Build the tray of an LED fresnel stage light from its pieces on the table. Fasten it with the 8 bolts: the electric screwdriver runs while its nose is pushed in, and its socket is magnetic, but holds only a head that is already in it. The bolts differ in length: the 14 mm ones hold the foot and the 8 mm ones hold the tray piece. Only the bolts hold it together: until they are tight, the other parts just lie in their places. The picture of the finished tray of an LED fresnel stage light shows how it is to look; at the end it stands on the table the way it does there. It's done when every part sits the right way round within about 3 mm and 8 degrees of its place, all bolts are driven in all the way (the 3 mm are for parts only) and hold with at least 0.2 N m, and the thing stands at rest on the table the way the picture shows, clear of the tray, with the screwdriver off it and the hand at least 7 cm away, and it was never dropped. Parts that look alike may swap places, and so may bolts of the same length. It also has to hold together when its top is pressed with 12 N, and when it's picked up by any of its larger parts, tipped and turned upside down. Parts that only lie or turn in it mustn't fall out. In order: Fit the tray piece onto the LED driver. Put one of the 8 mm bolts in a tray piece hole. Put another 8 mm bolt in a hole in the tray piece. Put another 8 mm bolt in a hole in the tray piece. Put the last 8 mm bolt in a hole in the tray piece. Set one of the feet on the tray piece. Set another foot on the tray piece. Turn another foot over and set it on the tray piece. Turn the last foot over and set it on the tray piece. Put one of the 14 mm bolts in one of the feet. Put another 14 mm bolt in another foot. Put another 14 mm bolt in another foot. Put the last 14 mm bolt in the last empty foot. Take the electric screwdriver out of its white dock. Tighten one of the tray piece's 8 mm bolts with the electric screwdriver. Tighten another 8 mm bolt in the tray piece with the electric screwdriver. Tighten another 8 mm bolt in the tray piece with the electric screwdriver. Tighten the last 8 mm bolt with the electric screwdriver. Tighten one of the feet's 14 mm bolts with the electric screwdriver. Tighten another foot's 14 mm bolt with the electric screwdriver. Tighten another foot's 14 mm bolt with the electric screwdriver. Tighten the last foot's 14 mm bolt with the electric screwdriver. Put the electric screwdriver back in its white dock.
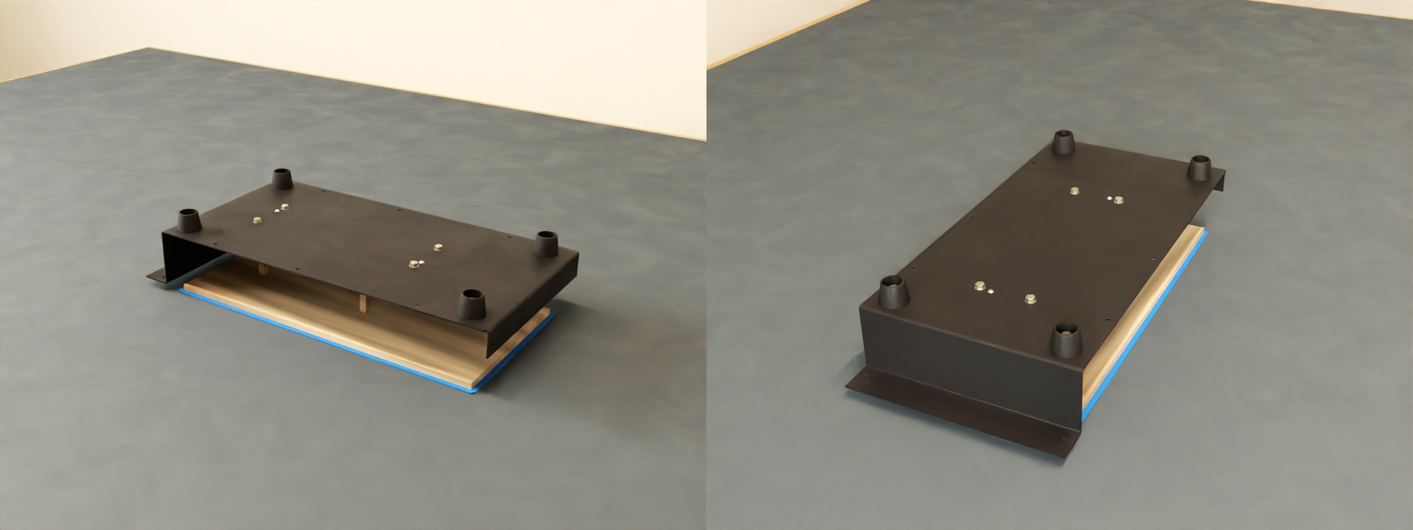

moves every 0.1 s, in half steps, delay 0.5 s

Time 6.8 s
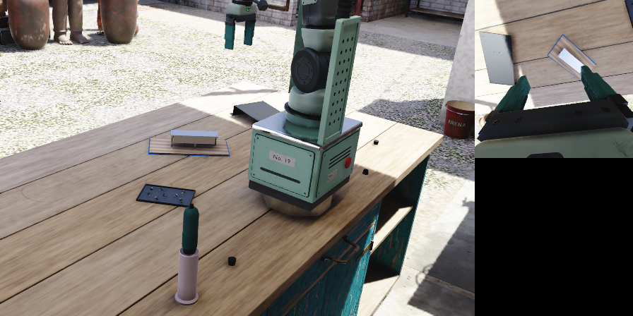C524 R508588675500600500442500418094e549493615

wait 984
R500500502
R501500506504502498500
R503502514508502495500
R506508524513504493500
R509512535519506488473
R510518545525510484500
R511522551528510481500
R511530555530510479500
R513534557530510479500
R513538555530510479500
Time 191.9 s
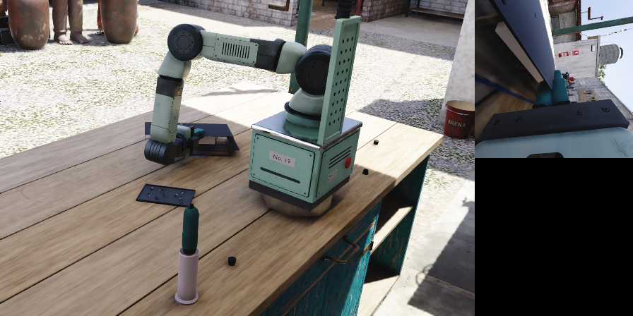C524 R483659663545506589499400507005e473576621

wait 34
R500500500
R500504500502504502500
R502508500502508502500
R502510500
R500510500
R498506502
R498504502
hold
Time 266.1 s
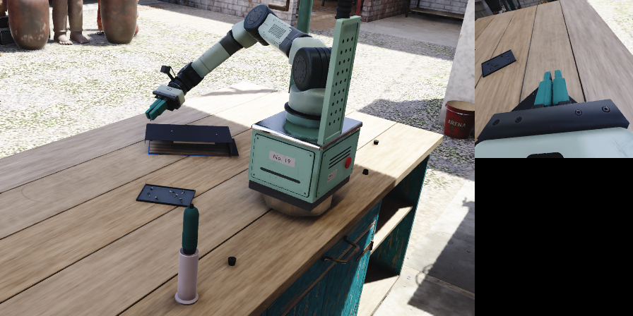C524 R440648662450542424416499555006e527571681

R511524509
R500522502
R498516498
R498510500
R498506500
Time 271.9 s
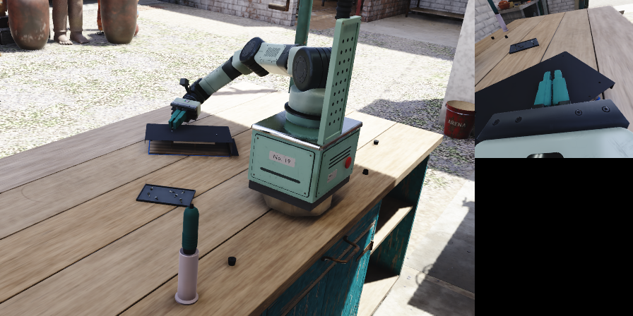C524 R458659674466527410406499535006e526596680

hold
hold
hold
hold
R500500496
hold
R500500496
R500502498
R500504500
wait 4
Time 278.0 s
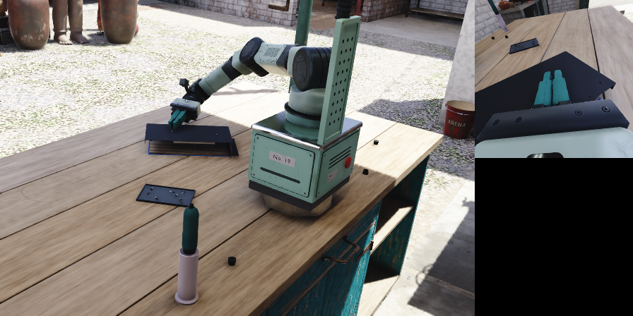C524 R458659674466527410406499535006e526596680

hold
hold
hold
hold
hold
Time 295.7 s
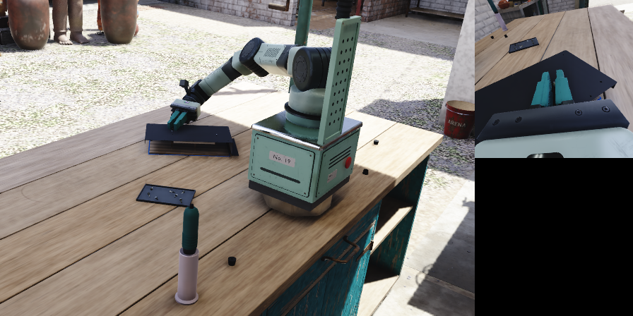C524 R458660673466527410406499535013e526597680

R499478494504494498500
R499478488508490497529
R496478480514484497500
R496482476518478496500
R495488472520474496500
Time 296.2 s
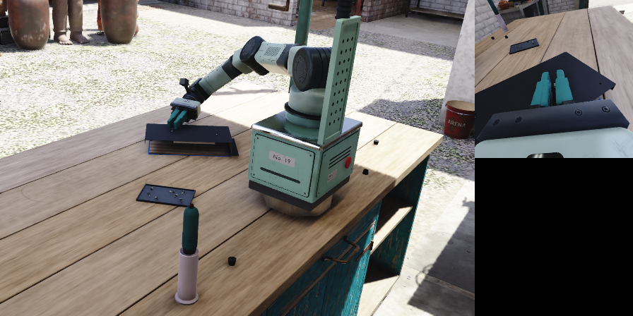C524 R458658673466527410406499535013e526595681

R495490470522472496500
R495490468524472496500
R495490470522470498500
R497490470522470500500
R497492466522470502500
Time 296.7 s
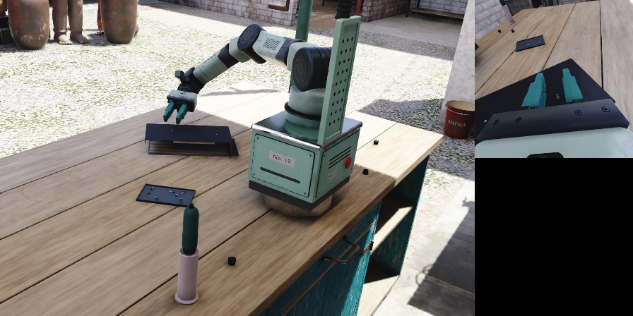C524 R457652670478537410403498523040e522585680

R499494466520470502500
R499494468520468502500
R499494468520468504500e475462474
R497494468518470504500
R497494466519468506500
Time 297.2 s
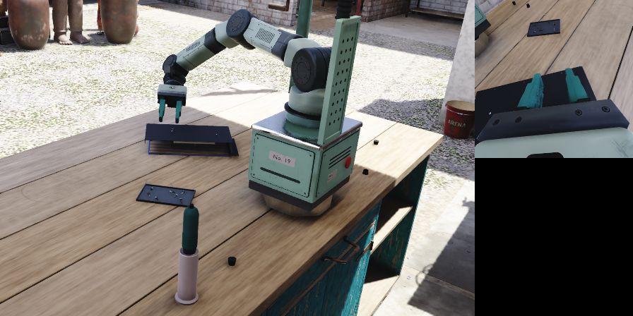C524 R456650661503555417400498496042e513573674

R499496464517468506500
R498500462517466508500
R501502464515468509500
R501500466513466509500
R503500468513466509500
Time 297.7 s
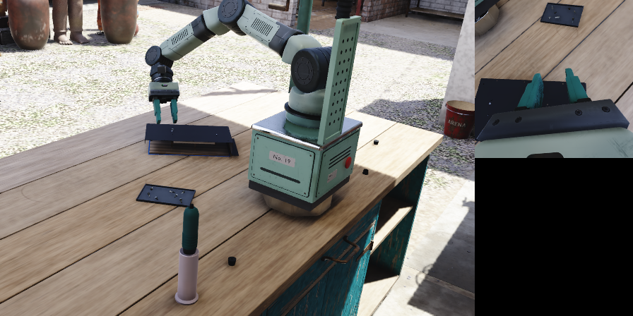C524 R456648652523570432406499467042e505562667

R503500466513466511500
R503502464511466511500
R503504464509466509500
R503504464509466509500
R504504461507466511500
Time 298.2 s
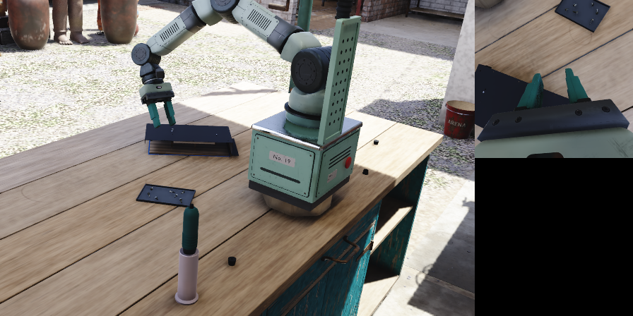C524 R456648643535581453421499439042e500552658

R504502461505466512500e494478476
R507502463505466510500
R507504463505464510500
R509504463505464510500
R509504463503464508500
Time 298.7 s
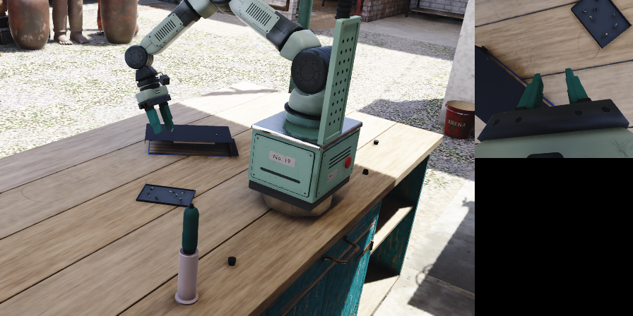C524 R457649633539588473444499417042e496544649

R509506463501464508500
R509508465501464508500
R510508461501464508500
R510510461501464506500e492494479
R509510463501464506500
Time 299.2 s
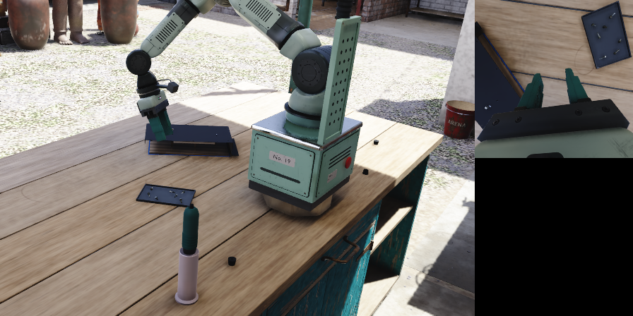C524 R458650623536593490475500403042e494538641

R509510465499464506500
R511510463498464504500
R512512463498464504500
R515514464498462504500
R515516464498462502500
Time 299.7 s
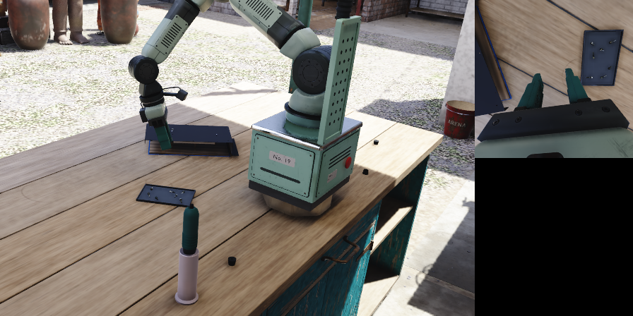C524 R461652612530595503509500400042e492535634

R516518462500464502500
R514518462500464502500
R514518462498464502500
R516520462498464500500e486512475
R516522462500464500500
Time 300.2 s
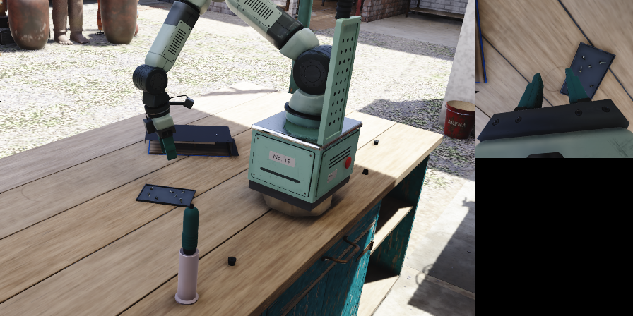C524 R464655602523597511543500410042e489534627

R517524464500464500500
R515526470500470500500
R512530479500476500500
R509530485500484500500
R505524489498490500500
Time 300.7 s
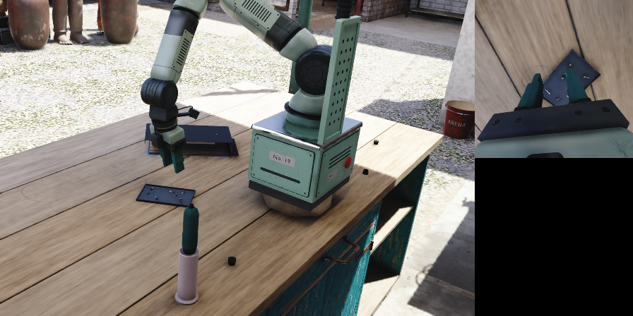C524 R469660592517597517571500430042e485535619

R501518494
R502514500500498500500
hold
hold
hold
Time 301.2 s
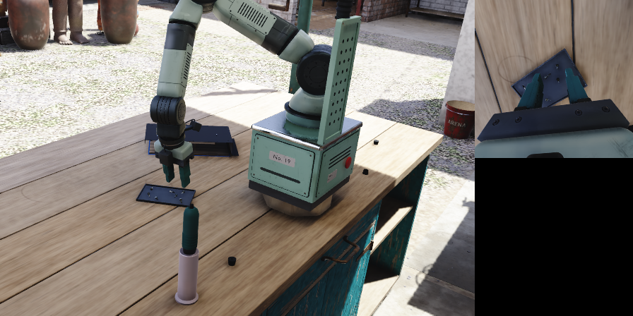C524 R472668585512597521587500450042e481540611

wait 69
R500500500500500500471
R500504500500498500500
R500508500500496500500
R500508498500494500500
R500508498500494500500
R500510500500496502500
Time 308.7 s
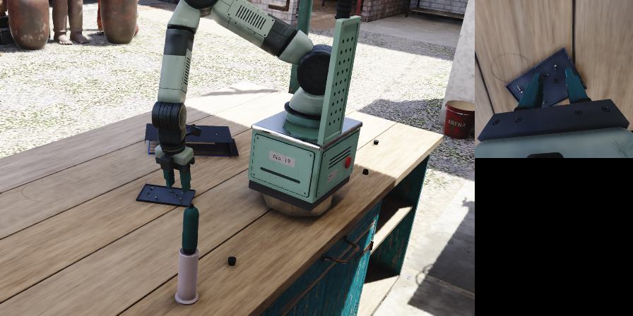C524 R473671584512597521588500452042e479542609

R500512500
R502512500
R500512502
hold
R500502500
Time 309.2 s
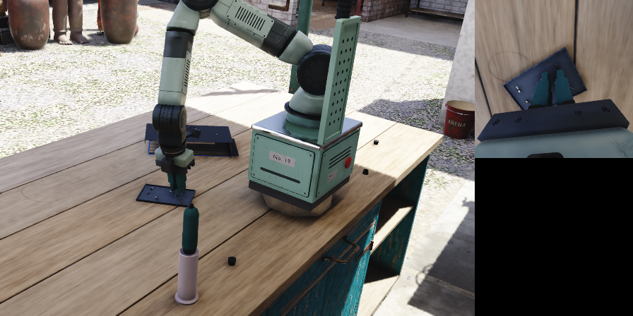C524 R473672584511597521590500456013e479544609

R500500500500500500487
hold
hold
hold
hold
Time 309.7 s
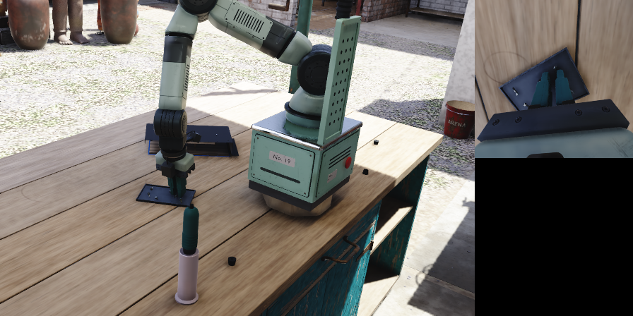C524 R473675585510597522590500456013e478546607

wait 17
R500496500
R498490500
R498482502500502498500
R501474508502506498500e510484517
R504466520504514498500
R505458528504520496500
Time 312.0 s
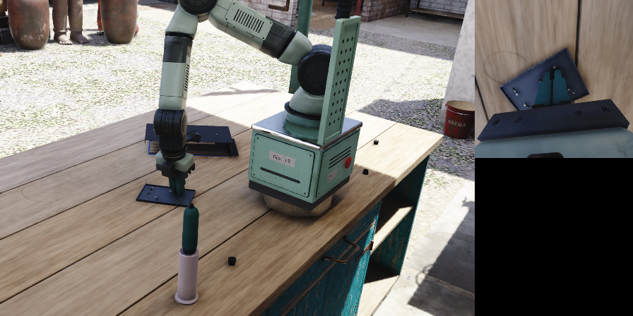C524 R473675585510597522590500456006e478546607

R504452538505526493500
R506452544507532493500
R507452548507534493500
R509456547507536491500
R511460547505536489500
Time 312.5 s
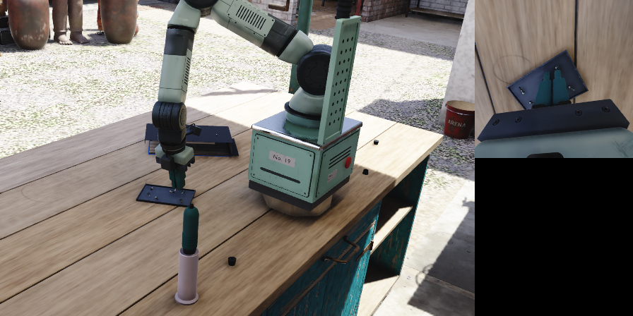C524 R473669586512597522588500452006e480542611

R515460547505536489500
R516462545505536489500
R516466541505536489500e523488534
R518470538505536489500
R520472538505536487500
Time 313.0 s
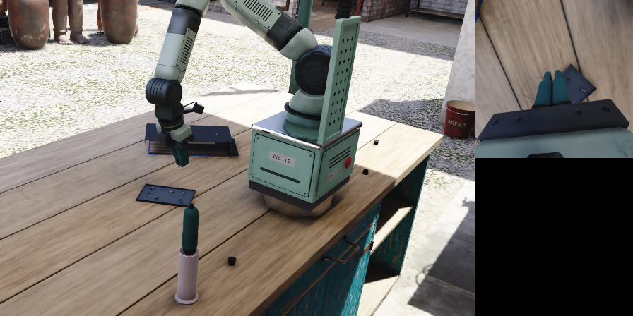C524 R474657598525594522570499428006e487533620

R519474534503536488500
R521476532503536488500
R521478530503536488500
R519478528501536488500
R518480524501534488500
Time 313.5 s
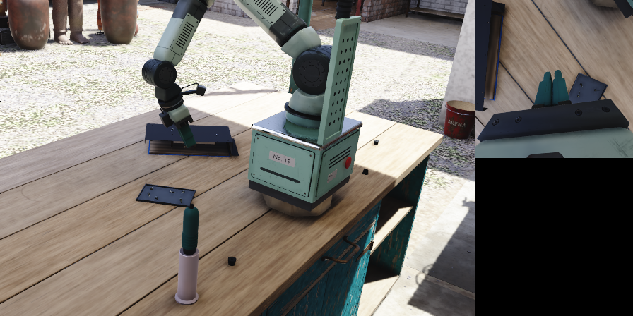C524 R479647610540590515541497409006e494528629

R520482524501536488500
R518484522499536488500e521504534
R516484521497536486500
R516486521497534486500
R516490519497534488500
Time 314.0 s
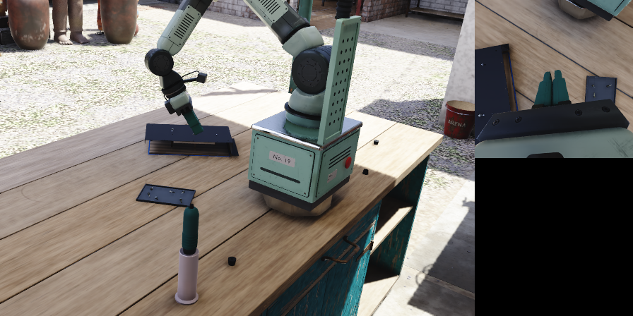C524 R484640618553585501508496400006e500526636

R516490517495536488500
R513490515495536486500
R511490515493534487500
R509492515493534489500
R507494515493536489500
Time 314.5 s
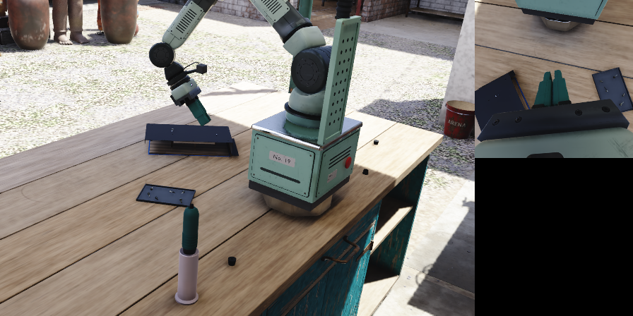C524 R489636624560578481475496403006e505527644

R506492516491534489500
R506492518491534489500
R504494518491534489500
R502496518489536489500
R500498518487536491500
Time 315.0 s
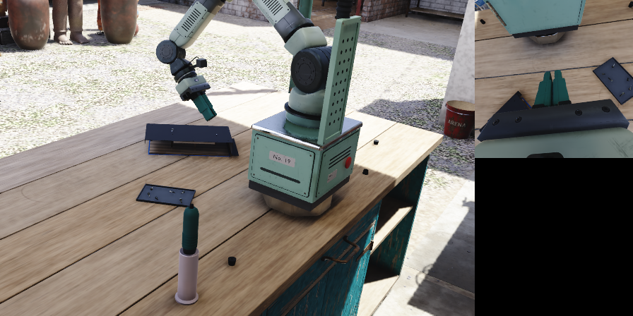C524 R492633629558569457444496417006e510529652

R498498520487534493500e532522537
R496498522487534493500
R496500524487534491500
R495504527485534493500
R495506529485534495500
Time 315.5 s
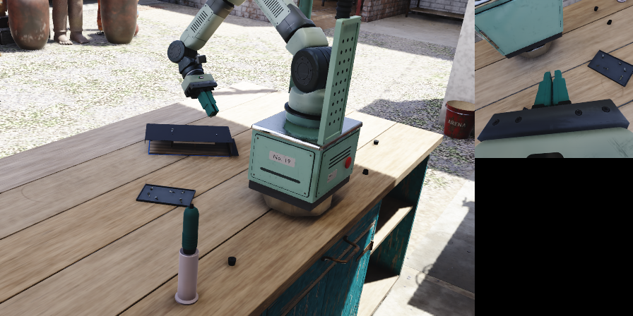C524 R493631633547559434420497441006e516533660

R493508531485534495500
R493510533485534495500
R494512539484534498500
R496516543484534500500
R498518544484534500500
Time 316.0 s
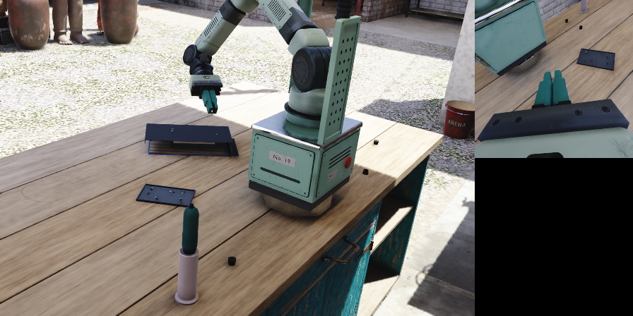C524 R492631640526547415405498470006e524540669

R500520546484534500500
R501522550482534502500
R505526552482534504500
R507530556484534504500
R510532557484534504500
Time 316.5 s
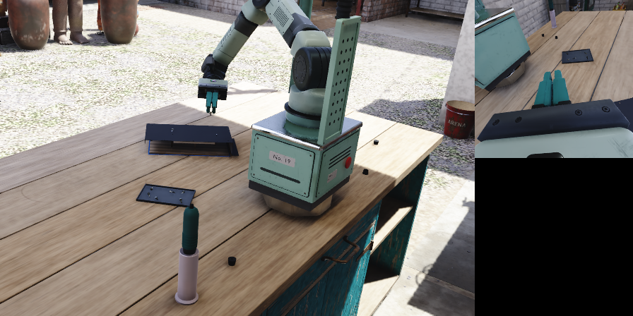C524 R490634648501534406400499499006e533550678

R512534557484532506500
R511536553486530505500
R512536545488524505500
R511538535490518505500
R506536524494512503500
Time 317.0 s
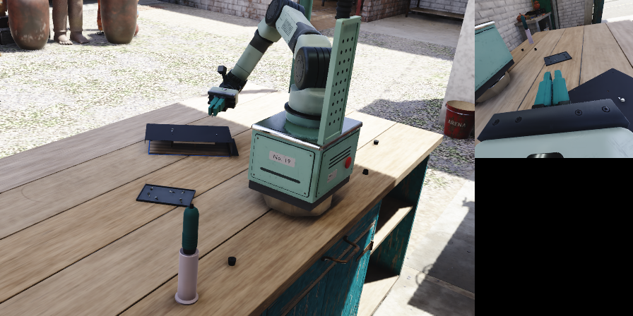C524 R491641664467517407406501533006e544564685

R503532514496508500500
R502526504
R500520500
R498514498
hold
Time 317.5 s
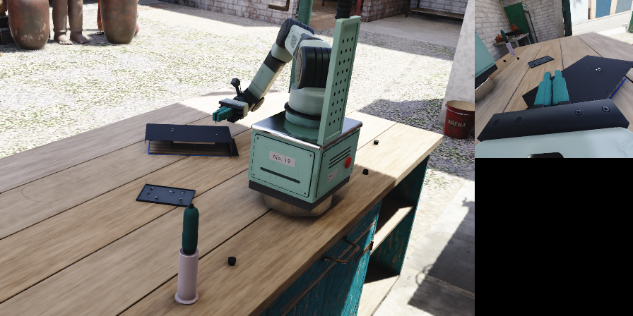C524 R494650676446505416416502554006e554581688

R500502500
hold
hold
hold
hold
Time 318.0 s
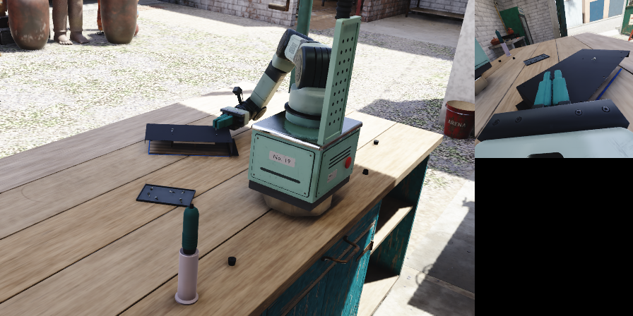C524 R495657679442503419419503558006e555588688

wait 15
R500502500
R500504502
R500504500
R500504498
R500504498
R500504500
hold
hold
hold
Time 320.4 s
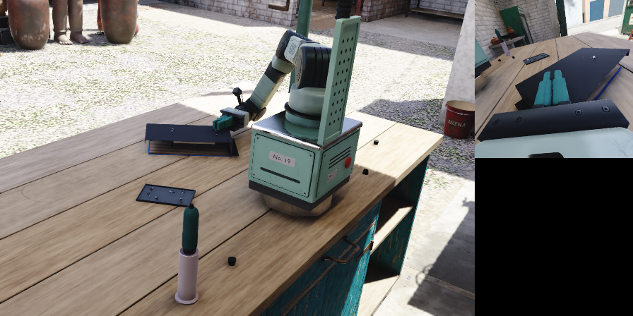C524 R495658679442503419419503558006e554589688

hold
hold
hold
hold
hold
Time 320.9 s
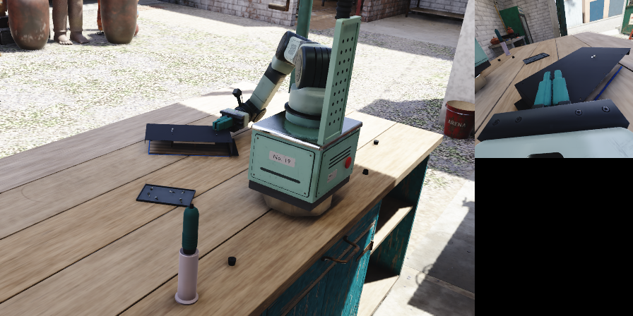C524 R494659679442503419419503558006e554590688

hold
hold
hold
hold
hold
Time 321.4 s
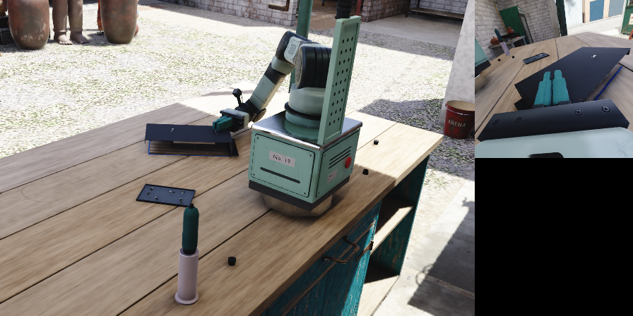C524 R494659679442503419419503558006e554590688

hold
hold
hold
hold
hold
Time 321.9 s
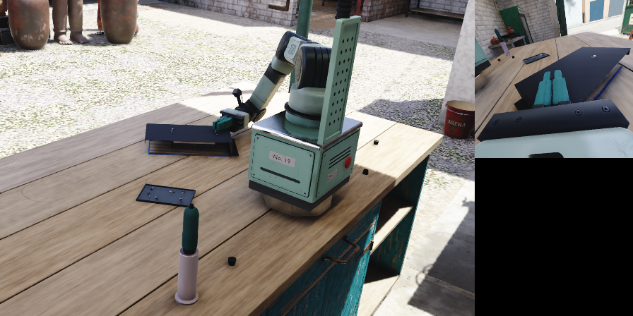C524 R494659679442503419419503558006e554590688

hold
hold
hold
hold
hold
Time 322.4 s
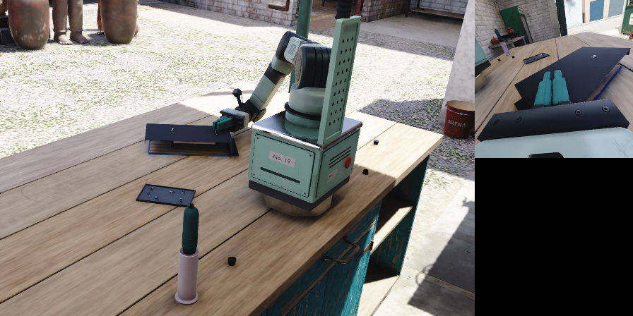C524 R494659679442503419419503558006e554590688

hold
hold
hold
hold
hold
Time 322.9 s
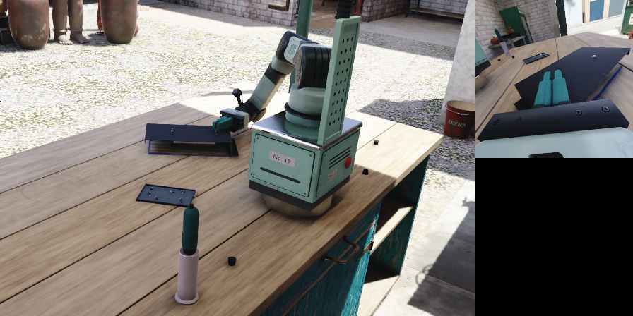C524 R494659679442503419419503558006e554590688

hold
hold
hold
hold
hold
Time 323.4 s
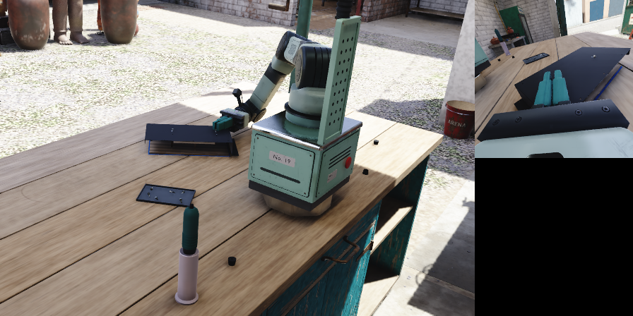C524 R494659679442503419419503558006e554590688

hold
hold
hold
hold
hold
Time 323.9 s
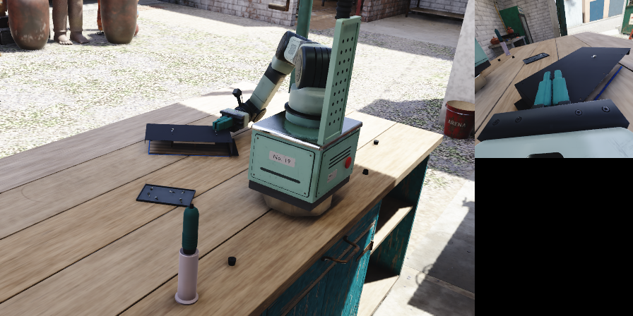C524 R494659679442503419419503558006e554590688

hold
hold
hold
hold
hold
